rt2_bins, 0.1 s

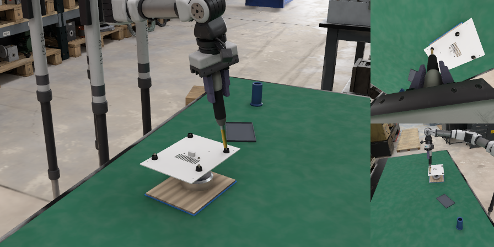R 713 -430 266, 7 17 -98, -49 -85 -18, 34. Base. Camera 1157 -1436 670, -43 81 -40, 88 47 -1

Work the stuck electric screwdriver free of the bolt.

0 128 130 128 125 129 128 254 128 128 128
